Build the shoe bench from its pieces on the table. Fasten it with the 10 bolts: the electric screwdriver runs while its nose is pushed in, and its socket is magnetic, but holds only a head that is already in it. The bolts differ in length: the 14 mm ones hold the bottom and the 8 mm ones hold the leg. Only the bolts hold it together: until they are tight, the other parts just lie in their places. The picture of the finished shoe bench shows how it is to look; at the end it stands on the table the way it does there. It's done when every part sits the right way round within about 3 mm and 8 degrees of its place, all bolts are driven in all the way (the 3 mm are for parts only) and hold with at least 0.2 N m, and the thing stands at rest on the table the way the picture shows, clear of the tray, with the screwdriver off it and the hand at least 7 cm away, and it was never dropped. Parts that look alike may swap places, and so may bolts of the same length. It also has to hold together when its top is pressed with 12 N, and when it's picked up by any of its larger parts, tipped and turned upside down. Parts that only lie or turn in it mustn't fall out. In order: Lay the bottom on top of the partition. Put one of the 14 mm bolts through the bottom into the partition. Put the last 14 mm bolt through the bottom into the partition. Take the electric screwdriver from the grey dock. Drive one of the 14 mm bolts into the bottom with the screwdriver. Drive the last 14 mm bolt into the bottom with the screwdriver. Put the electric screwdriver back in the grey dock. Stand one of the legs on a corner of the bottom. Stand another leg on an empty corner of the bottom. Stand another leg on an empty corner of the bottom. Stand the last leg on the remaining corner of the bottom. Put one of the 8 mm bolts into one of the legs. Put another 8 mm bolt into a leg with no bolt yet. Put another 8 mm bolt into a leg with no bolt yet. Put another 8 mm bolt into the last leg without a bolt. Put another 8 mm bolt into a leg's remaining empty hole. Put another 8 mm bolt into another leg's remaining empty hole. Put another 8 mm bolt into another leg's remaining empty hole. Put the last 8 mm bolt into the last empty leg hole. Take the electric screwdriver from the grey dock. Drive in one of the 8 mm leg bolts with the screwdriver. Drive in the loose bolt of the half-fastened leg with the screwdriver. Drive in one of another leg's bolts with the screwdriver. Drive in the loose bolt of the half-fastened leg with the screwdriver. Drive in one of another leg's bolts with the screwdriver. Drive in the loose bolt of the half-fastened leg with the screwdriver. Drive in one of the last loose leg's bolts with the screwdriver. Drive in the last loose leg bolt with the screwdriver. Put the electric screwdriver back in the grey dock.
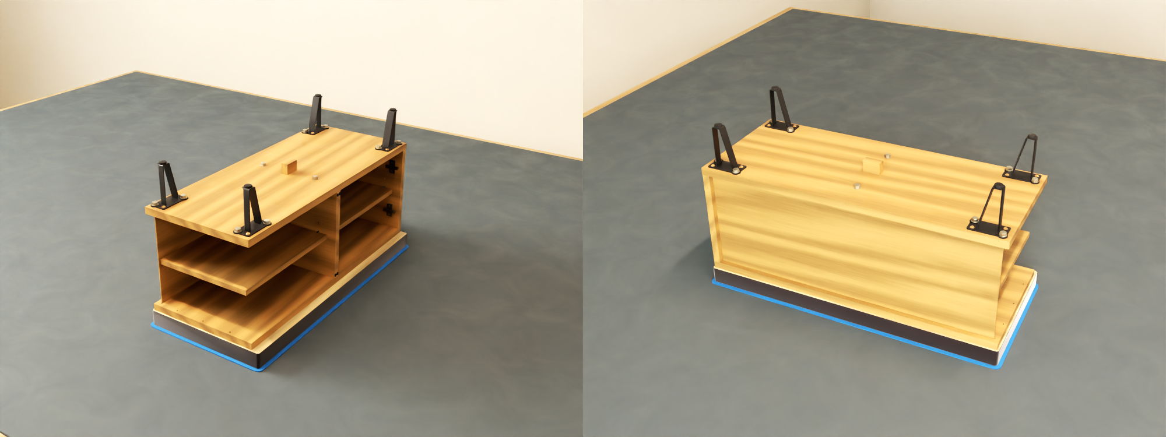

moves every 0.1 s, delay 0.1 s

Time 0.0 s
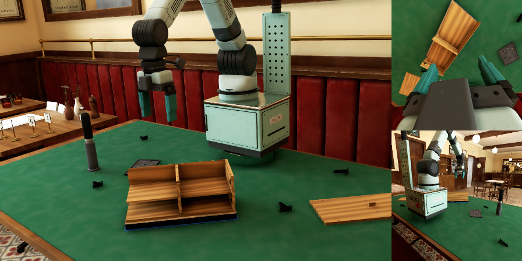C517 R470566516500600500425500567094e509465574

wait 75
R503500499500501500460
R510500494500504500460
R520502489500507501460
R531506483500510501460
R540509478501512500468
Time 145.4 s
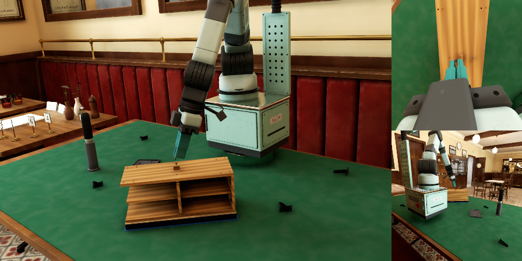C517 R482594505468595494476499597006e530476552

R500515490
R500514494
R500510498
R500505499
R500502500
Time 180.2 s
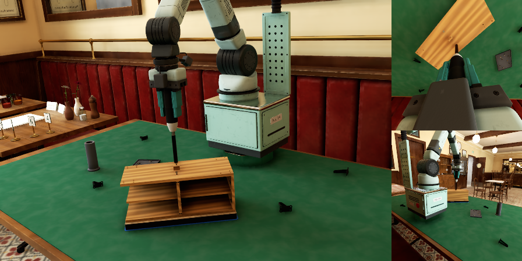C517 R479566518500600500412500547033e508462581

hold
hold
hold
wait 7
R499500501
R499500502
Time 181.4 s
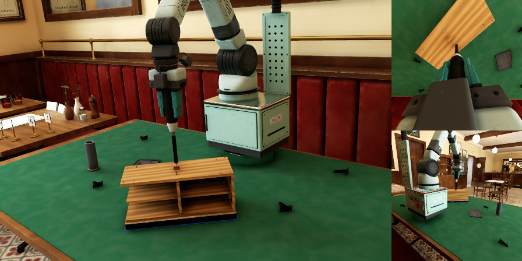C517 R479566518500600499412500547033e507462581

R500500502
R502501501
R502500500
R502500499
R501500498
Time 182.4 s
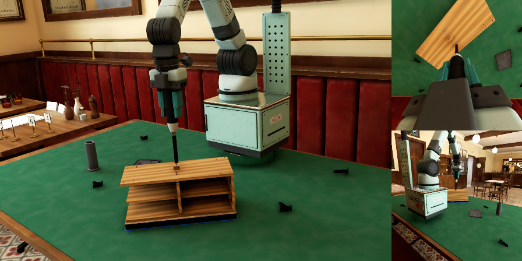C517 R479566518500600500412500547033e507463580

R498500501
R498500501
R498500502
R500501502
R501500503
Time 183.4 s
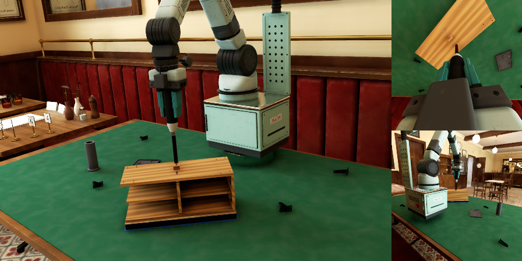C517 R479566518500600500412500547033e507462580

hold
hold
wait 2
Re504500496
hold
R500499500
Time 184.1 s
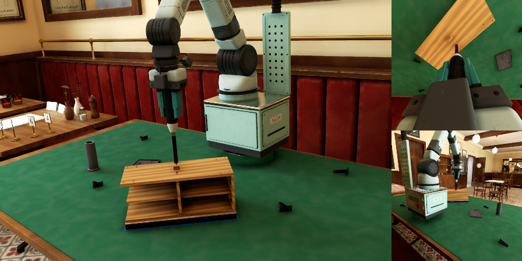C517 R479566518500600500412500547033e508462580

hold
R500500500
R500502500
R500504501
R500506501
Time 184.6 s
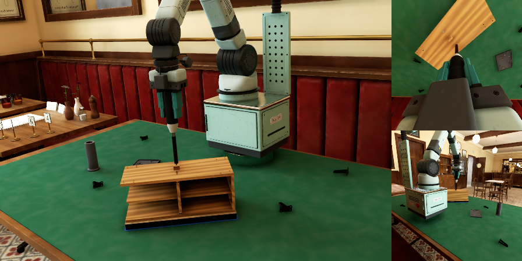C517 R479567518500600500412500547033e508463580

hold
R500504500501499500500
hold
R500504501
R500505501
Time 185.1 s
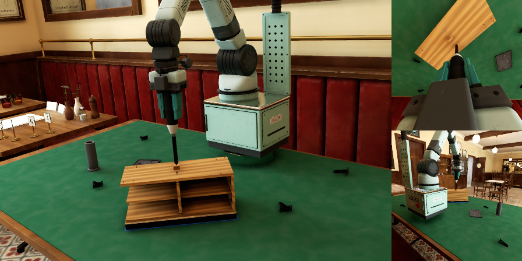C517 R479567518500600500412500547033e508463580

hold
hold
hold
R500505501
hold
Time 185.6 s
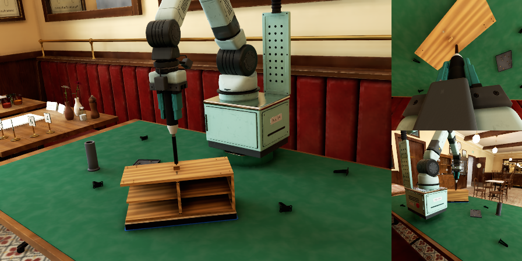C517 R479567518500600500412500547033e507463579

hold
hold
hold
Re504501495
hold
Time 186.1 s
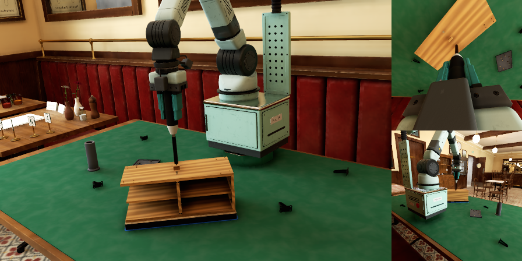C517 R479568518500600500412500547033e508463579

hold
hold
hold
R501504501
R501505501
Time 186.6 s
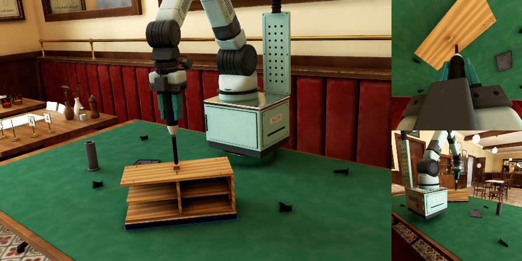C517 R479568518500600500412500547033e509463579

hold
hold
hold
R500505501
hold
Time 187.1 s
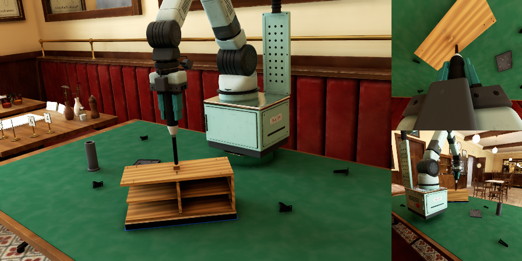C517 R479568518500600500412500547033e509463579

hold
hold
hold
R501505501
hold
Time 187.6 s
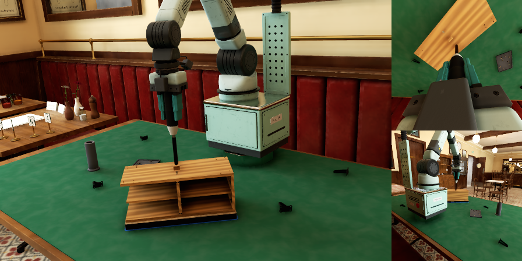C517 R479568518500600500412500547033e509463578

hold
R500505501
hold
hold
hold
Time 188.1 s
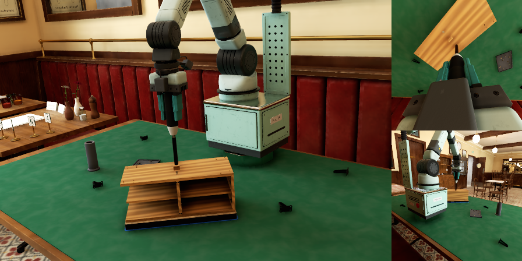C517 R479568518500600500412500547033e509463578

hold
R501505501
hold
R500505501
hold
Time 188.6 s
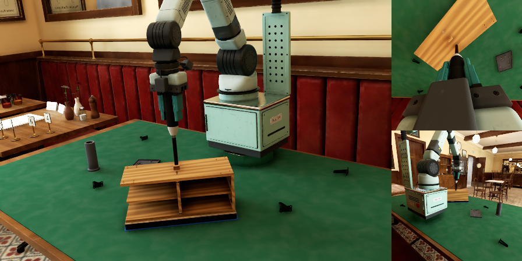C517 R479568518500600500412500547033e509463578

hold
R501505501
hold
hold
R500505501
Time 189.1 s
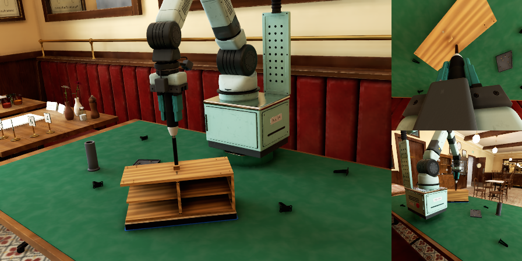C517 R479569518500600500412500547033e509463578

hold
hold
hold
R501505501
hold
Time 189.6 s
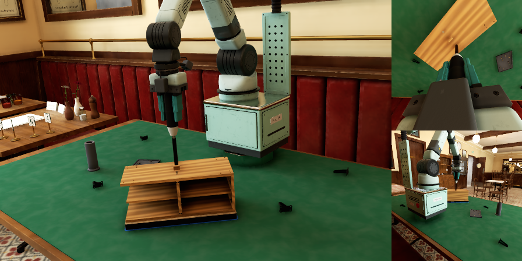C517 R479569518500600500411500546033e508463578

hold
hold
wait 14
Re504501494
hold
hold
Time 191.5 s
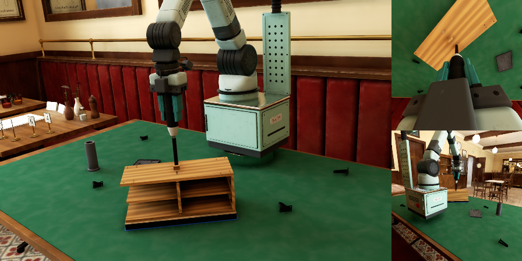C517 R479569518500600500412500547033e510463577

hold
hold
hold
hold
hold
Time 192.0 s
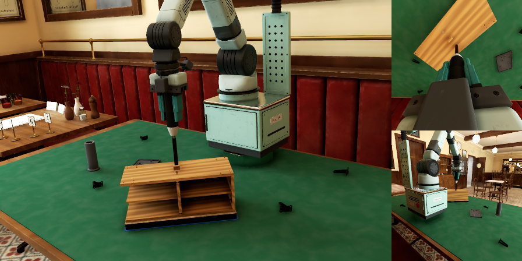C517 R479569518500600500412500547033e510463577

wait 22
R500498502
R501489501
R501478492
R501468479
R501477468
R502494462
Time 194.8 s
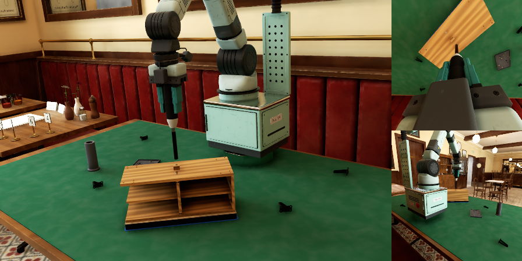C517 R480558511500600500412500547033e511463576

R503508468
R502513480500500500500
R500510491
R500504496
hold
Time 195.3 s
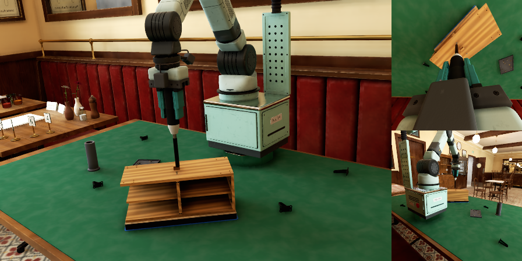C517 R481563501500600501412500547033e509468568

hold
hold
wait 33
R499502501
R498507501
R497507500
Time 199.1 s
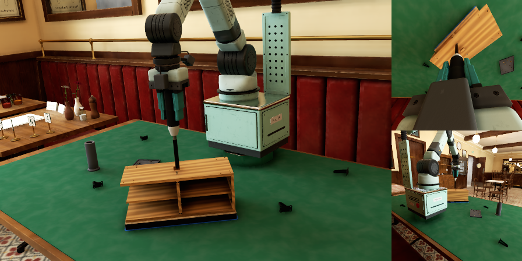C517 R481564501500600501412500547033e509469568

R498504500
R499502500
R500502500
hold
R501502500
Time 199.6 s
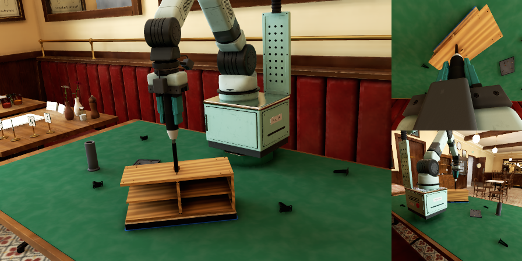C517 R480566501500600501412500547033e508469567

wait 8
R500501501
R499501502
hold
R500501502
R502501502
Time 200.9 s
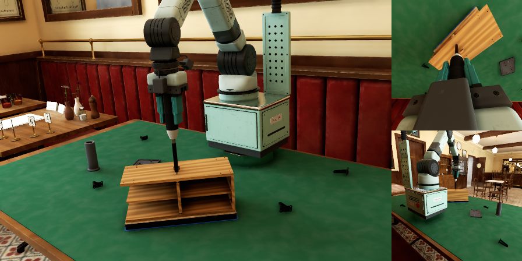C517 R480566501500600500412500547033e508469568

R502500501
R502500499
R501501498
R501500498
R500500498
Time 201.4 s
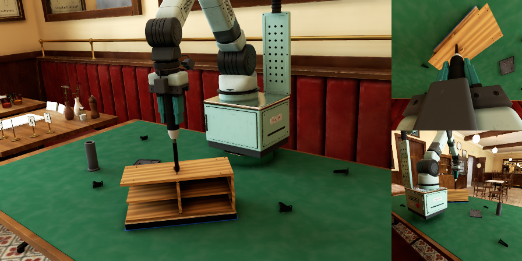C517 R481566501500600501412499547033e509469567

R499500498
R498500498
R498500499
R498500500
R498500502
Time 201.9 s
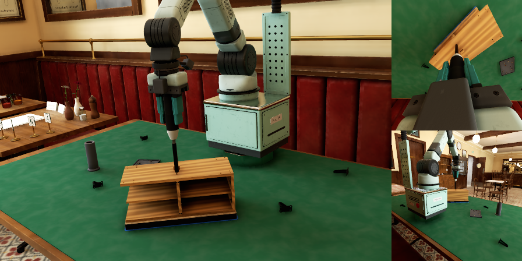C517 R480566500500600501412500547033e508470567

hold
R500500502
R500500502
R501500502
R501500500
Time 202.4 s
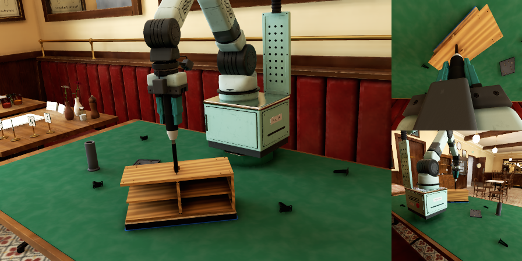C517 R480566501500600500412500547033e508469568

R501501499
hold
hold
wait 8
R500502500
R501503501
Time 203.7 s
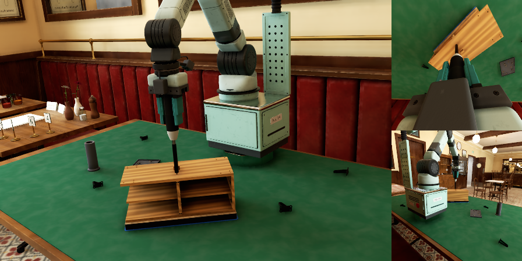C517 R480566501500600500412500547033e508469567

R501504501
hold
R500504500
hold
R500504501
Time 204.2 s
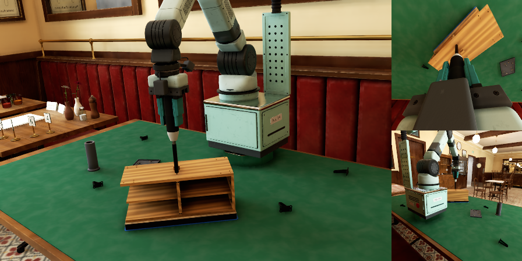C517 R480567501500600500412500547033e508469567

hold
R501504501
hold
R500505500
hold
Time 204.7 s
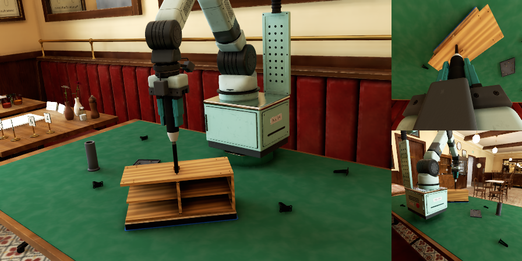C517 R480567501500600500412500547033e508470567

hold
R501504501
hold
hold
R500505501
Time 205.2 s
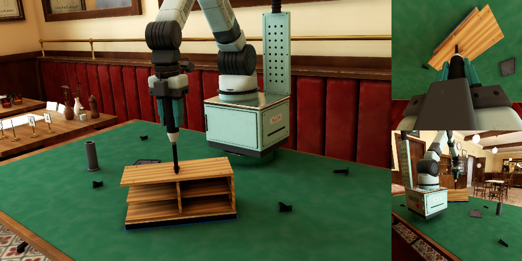C517 R480568501500600500412500547033e508470567

hold
hold
hold
hold
hold
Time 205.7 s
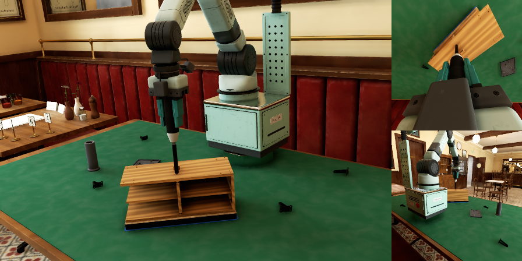C517 R480568501500600500412500547033e508470567

hold
R501505501
hold
hold
hold
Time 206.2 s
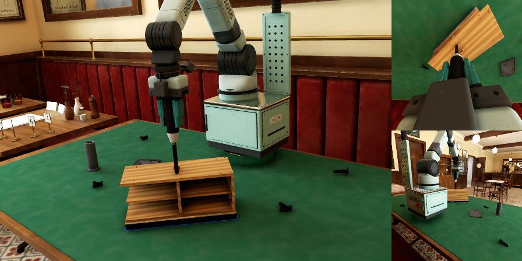C517 R480568501500600500412500547033e508470567

hold
hold
R500505500
hold
hold
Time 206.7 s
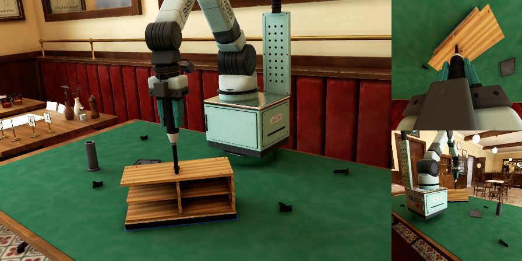C517 R480568501500600500412500547033e508470567

hold
hold
hold
hold
hold
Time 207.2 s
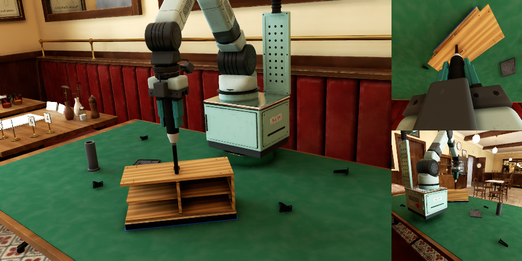C517 R480568501500600500412500547033e508470566

R501505501
hold
hold
hold
hold
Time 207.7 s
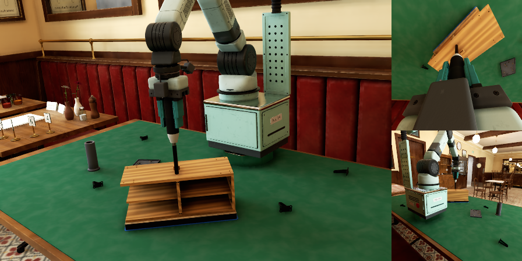C517 R480568501500600500412500547033e508470567

hold
hold
hold
hold
R500505501
